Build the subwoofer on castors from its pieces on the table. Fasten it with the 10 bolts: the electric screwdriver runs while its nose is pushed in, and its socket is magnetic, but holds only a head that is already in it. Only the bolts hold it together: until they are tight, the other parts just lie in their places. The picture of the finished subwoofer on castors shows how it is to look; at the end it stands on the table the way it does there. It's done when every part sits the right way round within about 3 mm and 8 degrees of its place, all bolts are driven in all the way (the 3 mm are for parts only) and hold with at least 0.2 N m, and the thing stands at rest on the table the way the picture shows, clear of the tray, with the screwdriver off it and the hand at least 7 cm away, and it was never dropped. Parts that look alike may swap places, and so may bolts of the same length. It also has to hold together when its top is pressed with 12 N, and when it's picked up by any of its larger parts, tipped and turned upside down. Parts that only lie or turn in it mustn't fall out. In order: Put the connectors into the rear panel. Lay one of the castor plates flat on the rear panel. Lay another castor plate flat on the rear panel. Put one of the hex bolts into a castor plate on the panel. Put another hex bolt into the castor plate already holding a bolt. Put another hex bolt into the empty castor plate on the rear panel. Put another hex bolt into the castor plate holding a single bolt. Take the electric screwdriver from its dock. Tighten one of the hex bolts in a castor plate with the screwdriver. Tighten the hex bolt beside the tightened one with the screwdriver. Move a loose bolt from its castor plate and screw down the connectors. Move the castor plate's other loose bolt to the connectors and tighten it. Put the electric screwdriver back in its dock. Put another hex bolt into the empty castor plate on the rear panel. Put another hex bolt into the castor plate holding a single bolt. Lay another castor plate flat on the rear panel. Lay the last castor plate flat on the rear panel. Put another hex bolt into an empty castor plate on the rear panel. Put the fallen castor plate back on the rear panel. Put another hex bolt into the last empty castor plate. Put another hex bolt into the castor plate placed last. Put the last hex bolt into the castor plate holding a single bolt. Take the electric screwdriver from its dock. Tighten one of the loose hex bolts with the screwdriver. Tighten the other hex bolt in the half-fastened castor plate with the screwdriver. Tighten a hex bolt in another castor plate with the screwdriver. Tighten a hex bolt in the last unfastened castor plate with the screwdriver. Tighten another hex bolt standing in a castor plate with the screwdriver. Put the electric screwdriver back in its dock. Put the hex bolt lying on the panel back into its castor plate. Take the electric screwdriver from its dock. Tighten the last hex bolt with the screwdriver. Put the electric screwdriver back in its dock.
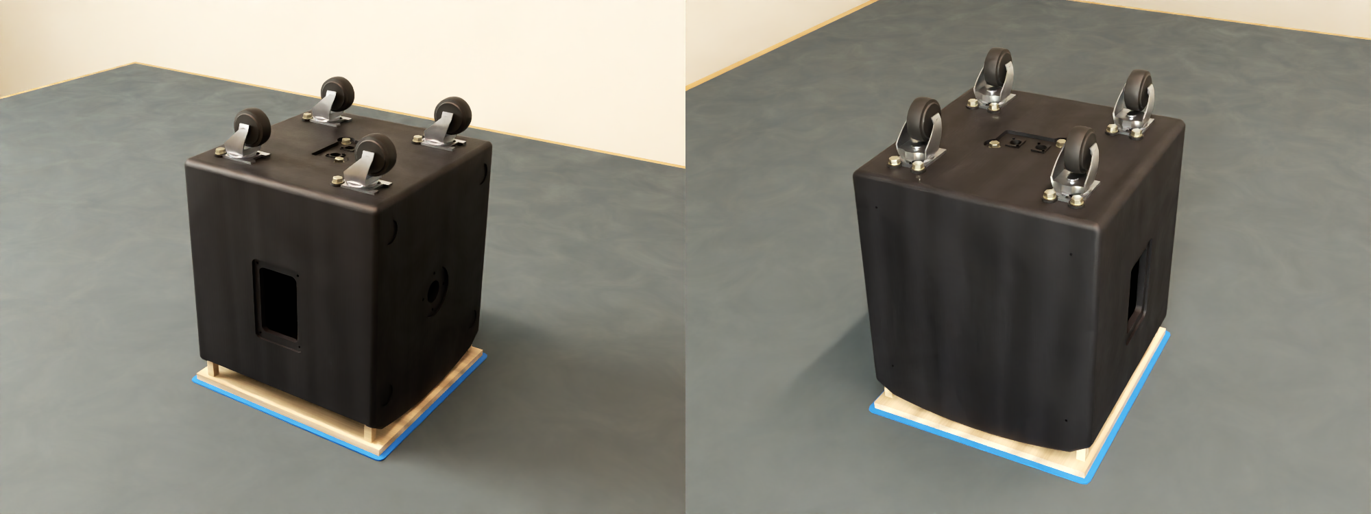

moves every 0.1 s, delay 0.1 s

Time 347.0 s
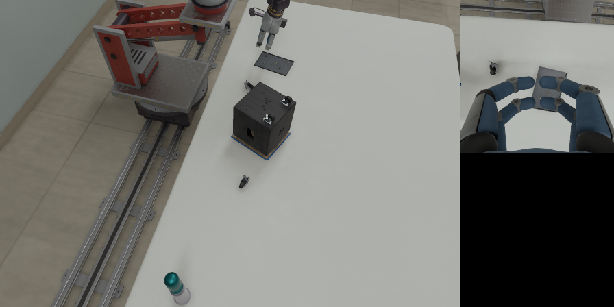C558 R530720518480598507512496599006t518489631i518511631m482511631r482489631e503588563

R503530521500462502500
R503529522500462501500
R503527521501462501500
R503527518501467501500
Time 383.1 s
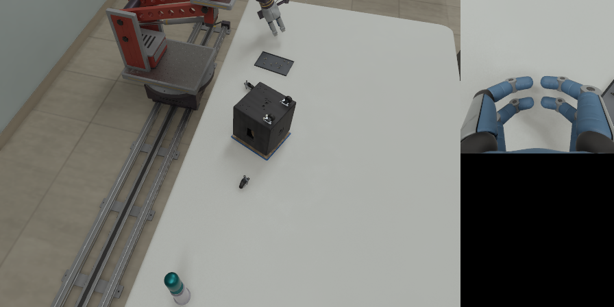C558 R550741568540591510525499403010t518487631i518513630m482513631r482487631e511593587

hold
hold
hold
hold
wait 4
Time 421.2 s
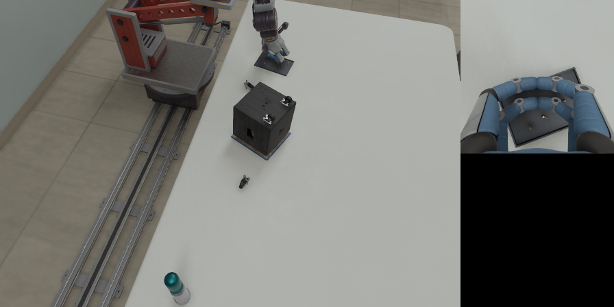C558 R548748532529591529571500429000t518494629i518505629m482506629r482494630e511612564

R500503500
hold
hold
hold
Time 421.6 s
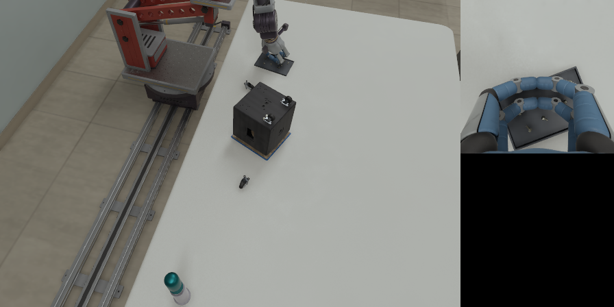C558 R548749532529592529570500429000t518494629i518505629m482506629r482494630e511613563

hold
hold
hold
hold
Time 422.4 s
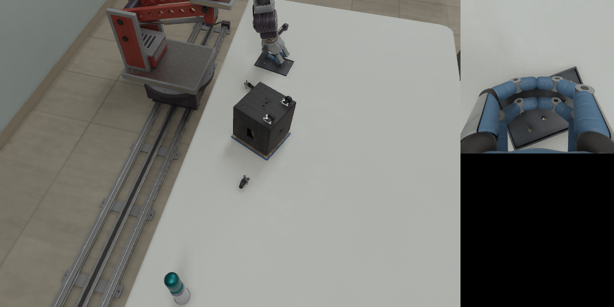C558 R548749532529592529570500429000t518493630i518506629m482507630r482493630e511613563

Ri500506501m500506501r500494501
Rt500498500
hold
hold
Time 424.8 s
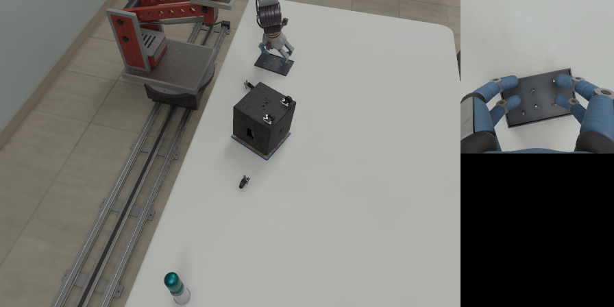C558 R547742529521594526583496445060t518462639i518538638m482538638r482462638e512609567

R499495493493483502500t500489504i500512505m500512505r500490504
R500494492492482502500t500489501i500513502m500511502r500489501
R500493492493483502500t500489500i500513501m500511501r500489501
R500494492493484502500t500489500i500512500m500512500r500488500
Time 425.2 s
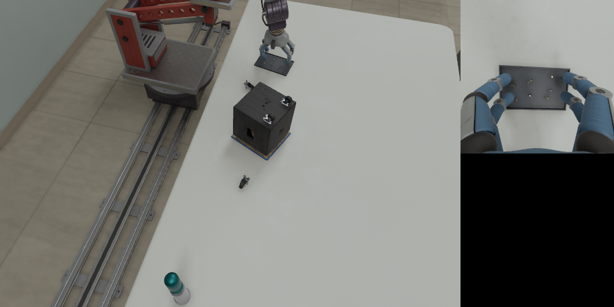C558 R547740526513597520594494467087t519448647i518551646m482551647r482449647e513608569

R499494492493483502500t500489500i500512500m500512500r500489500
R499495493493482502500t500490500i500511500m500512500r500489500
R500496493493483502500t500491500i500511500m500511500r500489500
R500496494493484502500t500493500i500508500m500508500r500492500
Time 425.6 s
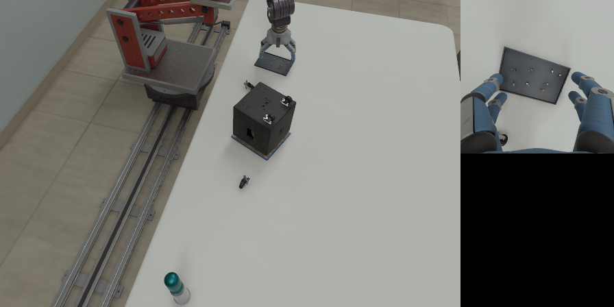C558 R546738522506599513600495492116t519434647i518566647m482566647r482434647e515606572

R500496495493485502500t500495500
R500496496494486502500m500501500
R500497497495488502500
R499498498496491501500
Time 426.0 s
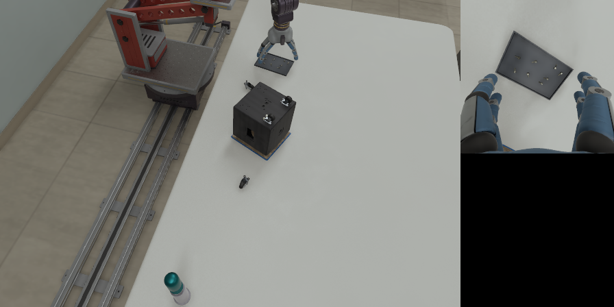C558 R546736520502600504599498515126t519426647i518574647m482574647r482426647e516604574

R499498498497494501500
R500498499498496501500
R501499500499497500500
R500499500
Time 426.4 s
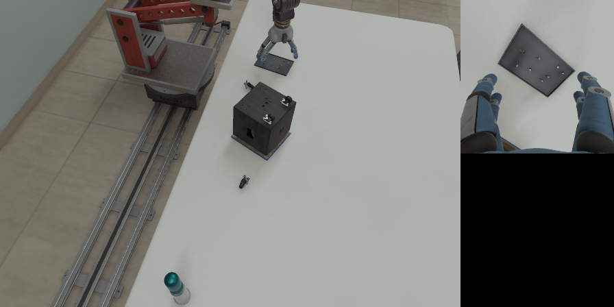C558 R546735519500600500597500525126t519426647i518574647m482574647r482426647e516603576

R500500500500500500500
hold
R500500500
hold
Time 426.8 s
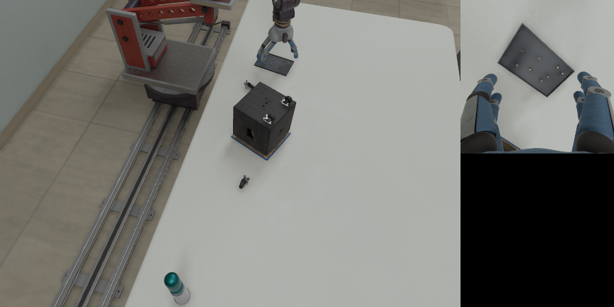C558 R546735519500600500597500526126t519426647i518574647m482574647r482426647e516603576

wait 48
Rt500503500i500497500m500498500r500502500
R500501501501500500500t500506500i500494500m500494500r500506500
R499501501t500509500i500491500m500491500r500509500
R498501502502501501500t500510499i500490499m500490499r500510499
R497502503503502501500t500509499i500489499m500490499r500510499
R497503504504502501500t500507500i500489500m500490500r500510500
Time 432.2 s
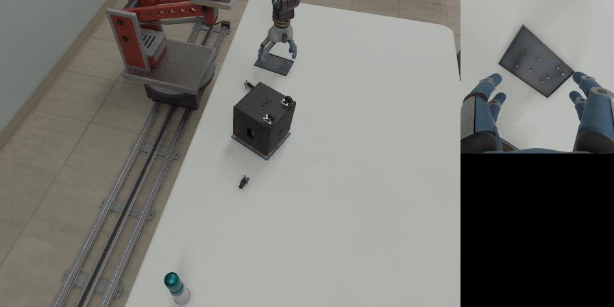C558 R546735519500600501597500526117t519434647i518566647m482566647r482434647e516603576

R496504505504502501500t500506500i500489500m500490500r500511500
R496504505504501501500t500506500i500489500m500489500r500511500
R496504504504502501500t500506500i500489499m500489500r500512499
R496505505505502501500t500507500i500489495m500489496r500511495
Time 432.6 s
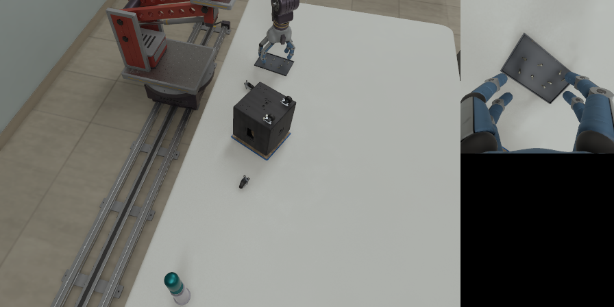C558 R544737522498600507597500523091t519445647i518551646m482552647r482449647e516604574

R496506506506502501500t500508500i500488490m500488491r500512490
R496507506506502501500t500508499i500489487m500488487r500511487
R495508505505503501500t500509495i500489488m500489487r500510488
R496507504504502501500t500509492i500490493m500490492r500510493
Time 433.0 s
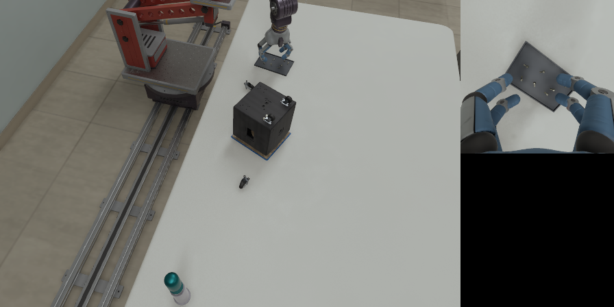C558 R542739524497599515598500520066t519454646i518536637m482536639r482464638e516607571

R497506504504501501500t500509489i500490497m500490496r500510497
R498507504503501500500t500509488i500490499m500490499r500510499
R498508504503502500500t500510492i500489500m500489500r500511500
R499507503t500508496i500488500m500489500r500511500
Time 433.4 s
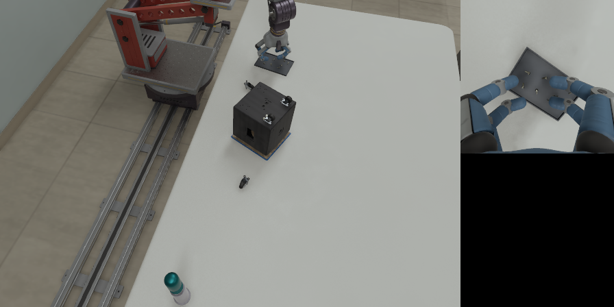C558 R541742526496598520598500518042t518466635i518524630m482524631r482476631e516609569

R500505502t500507499i500493500m500493500r500507500
R499504501t500506500i500495500m500495500r500505500
R499504500t500506500i500497500m500496500r500504500
R500504499t500508500
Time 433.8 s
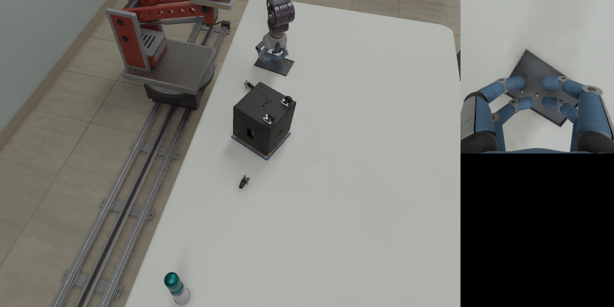C558 R541744527497598522599500516024t518474631i518514631m482515631r482485631e517610568

hold
R500502499t500506500
Rt500505500
R500501500t500505500
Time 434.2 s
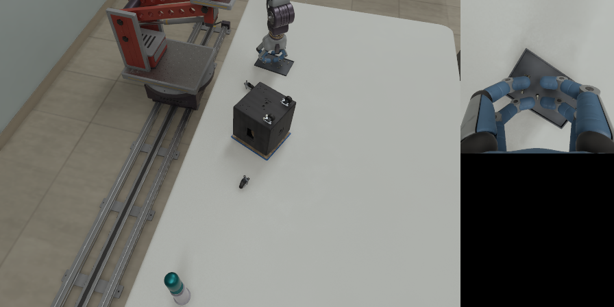C558 R540745527497598522599500516013t519483631i518512631m482512631r482488631e517611567

R500501500t500502498i500496498m500496498r500504498
Rt500502500i500501500m500501500r500499500
Rt500501500i500501500m500501500r500499500
Ri500502501m500502501r500498501
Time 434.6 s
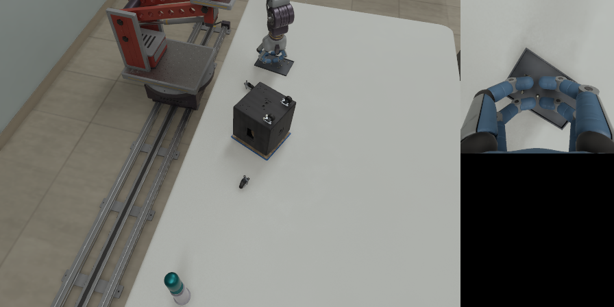C558 R540746527497598522599500516007t519488631i518511630m482511630r482489630e517612567

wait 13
R500501500
R500504501
R500506501
R500506501
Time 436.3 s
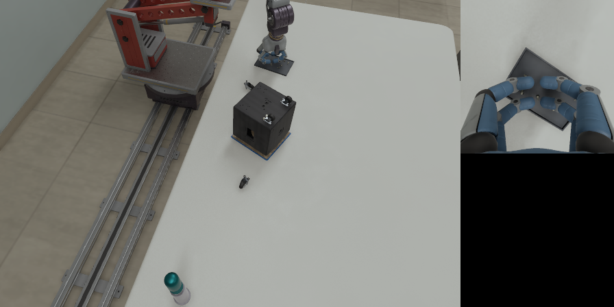C558 R540747527497598522599500516008t519488631i518512631m482512631r482488631e517612567

R500505500
R500504500
R500503500
R500502500500500501500
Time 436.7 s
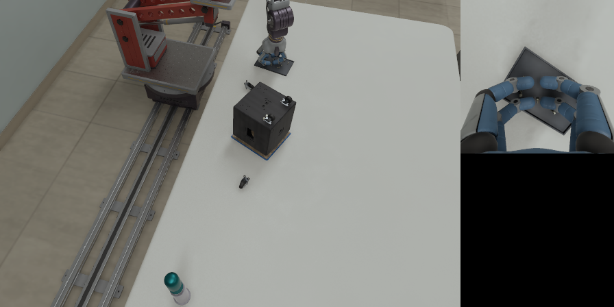C558 R540749527497598522599500516008t519488631i518512631m482512631r482488631e517613566

hold
hold
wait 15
R500501501501500500500
R500501501501501500500
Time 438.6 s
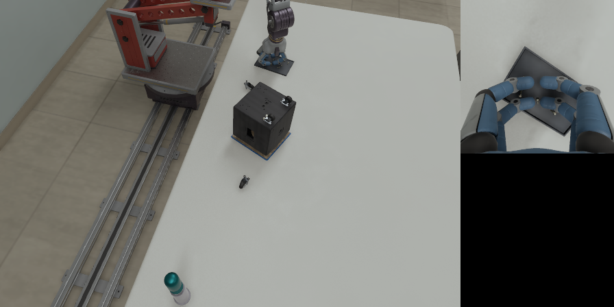C558 R540749527496598522599501516008t519488631i518512631m482512631r482488631e518613565

hold
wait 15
Rt500502500i500499500m500498500r500502500
Rt500505500i500495500m500495500r500505500
Rt500505500m500495500r500505500
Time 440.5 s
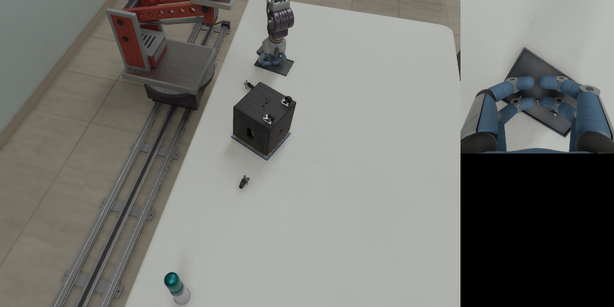C558 R540750527496597522599501516006t519489631i518512631m482511631r482489631e518614565

Rt500505500i500495500m500495500r500505500
Rt500499499i500500499m500499499r500501499
Rt500499499i500499499m500497498r500503498
hold
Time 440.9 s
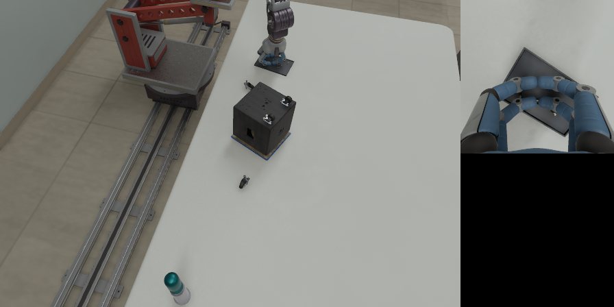C558 R540749527496597522599501516000t519493630i518508630m482509631r482491631e518614565

hold
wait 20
Rt500501500i500499499
R499498500t500502499i500497498m500495497r500505497
R499495500
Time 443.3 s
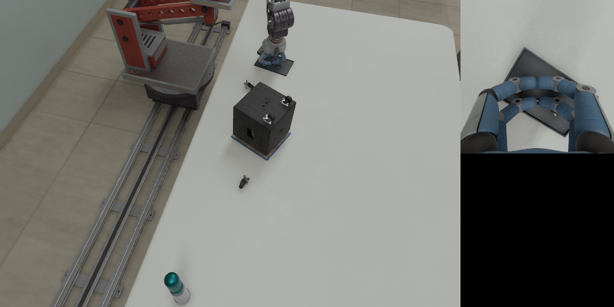C558 R540749527496597522599501516000t519493630i518507630m482509631r482491631e518614565

R500488499501501499500
R501482498501503499500
R501478494500507497500
R502476490500510496500
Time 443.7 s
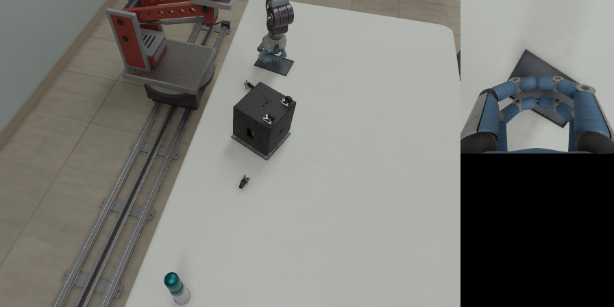C558 R540744526498597523599499512000t519493630i518506629m482509631r482491631e516611567

R502474485501515494500
R502473481502520493500
R502472478503523491500
R503472476503524491500
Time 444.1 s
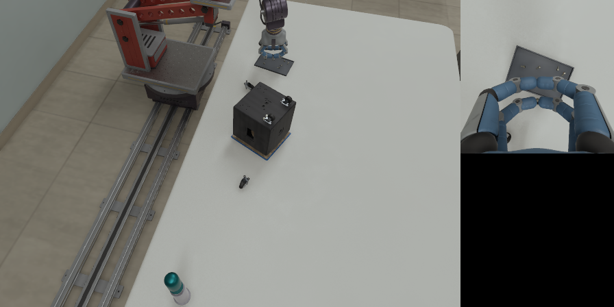C558 R542733520512596524599490488000t519493630i518506629m482509631r482491631e511607569

R503472475503523490500
R503473476503523490500
R502475477502522490500
R503477478502521491500
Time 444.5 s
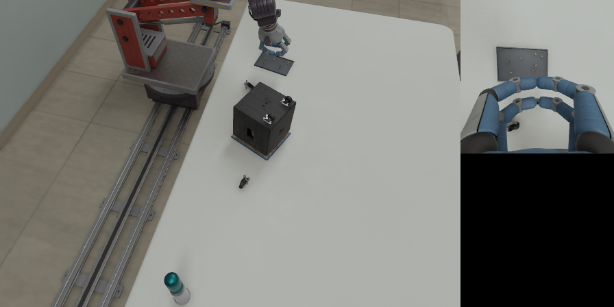C558 R544721510533592520587479456000t519493630i518506629m482509631r482491631e503605568

R502480476503520491500
R501482472504521490500
R501485468504522489500
R501487466503522488500
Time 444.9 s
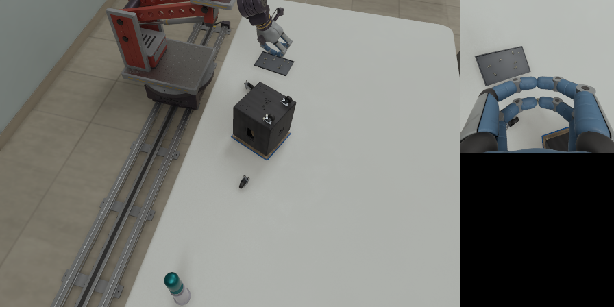C558 R545713499550586512566471431000t519493630i518506629m482509631r482491631e498605568

R500489465503521488500
R499490465504521488500
R498489464504521488500
R498488464504521488500
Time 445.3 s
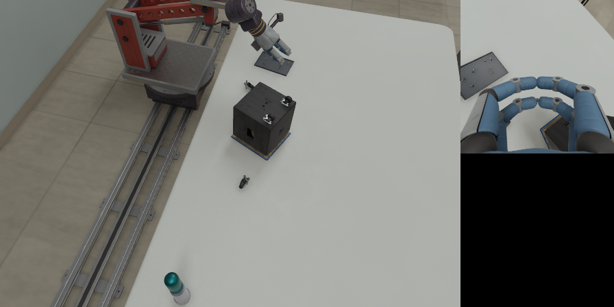C558 R546708484565576499537467413000t519493630i518506629m482509631r482491631e494608563

R497490466503519488500
R497492468503518488500
R498492467503518487500
R498490465504519486500
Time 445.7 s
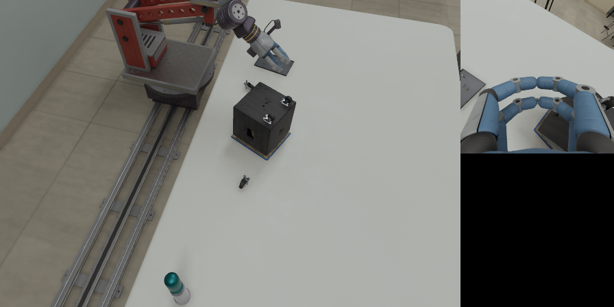C558 R545703469575565484506469405000t519493630i518506629m482509631r482491631e491612559

R498490465504519486500
R498491465504519486500
R497494464503519485500
R497498465503518485500
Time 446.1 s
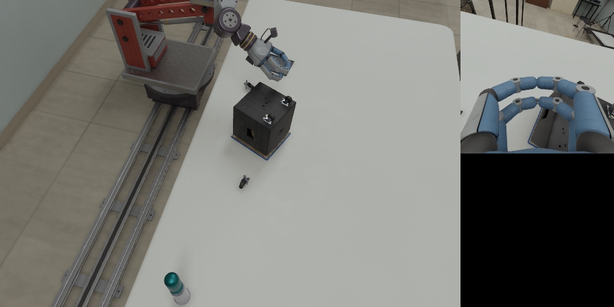C558 R545699454579551466475477406000t519493630i518506629m482509631r482491631e489616555

R496499466503517485500
R495499467503516485500
R494499469502515486500
R495500471502514487500
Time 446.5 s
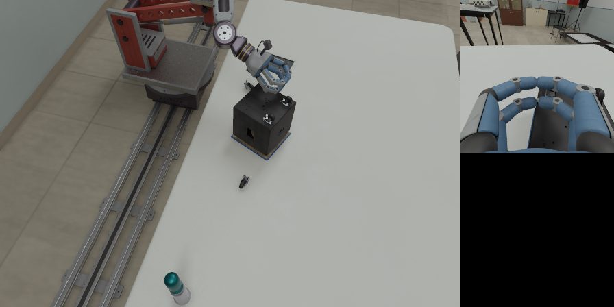C558 R543698439579536450450490414000t519493630i518506629m482509631r482491631e489623550

R497500478501510490500
R498500486501507493500
R498499493
hold
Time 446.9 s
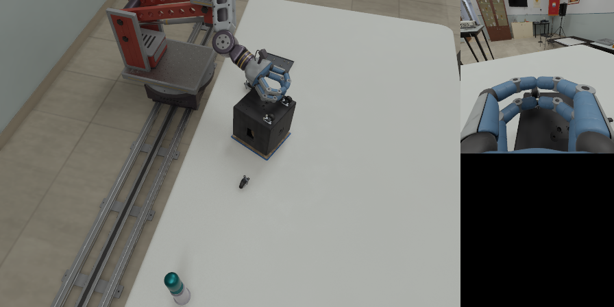C558 R542697431575527440438499422000t519493630i518506629m482509631r482491631e489629547

hold
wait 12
R500502500i500498499
R501505500t500501500i500499500m500496498r500504498
R501507500
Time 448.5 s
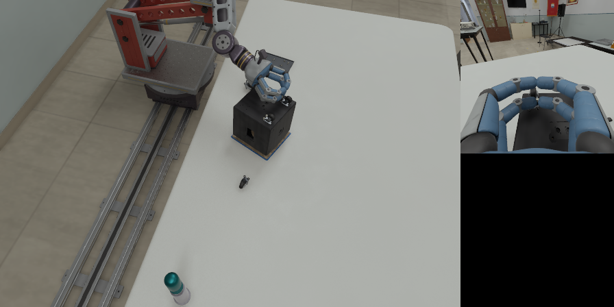C558 R542697430575527440438499422000t519493630i518506629m482509631r482491631e489629547

R500507501t500501500r500503498
R500506501t500500499i500499500m500497498
R500505500
Rt500500499
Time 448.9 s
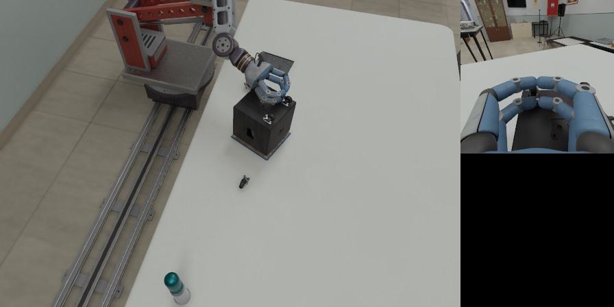C558 R542700430575527440438499422000t519493630i518507630m482509631r482491631e489630546

Rt500501500i500500499
Rt500501500
Rr500503499
hold
